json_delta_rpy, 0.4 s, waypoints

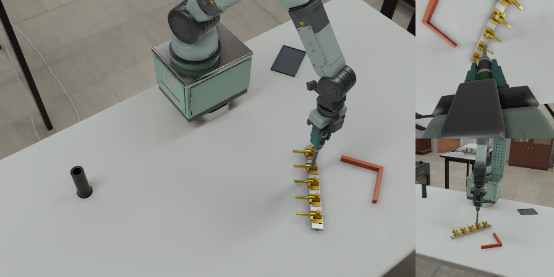R 453 93 196, 0 0 -100, 0 -100 0, 31. Camera 962 -648 1276, -50 35 -79, 57 82 0

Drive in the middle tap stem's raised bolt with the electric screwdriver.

{"arm": {"position": {"x": 22.2, "y": -0.7, "z": 21.5}, "rotation": {"roll": -0.1, "pitch": 0.1, "yaw": 0.0}, "grip": 0.23}}
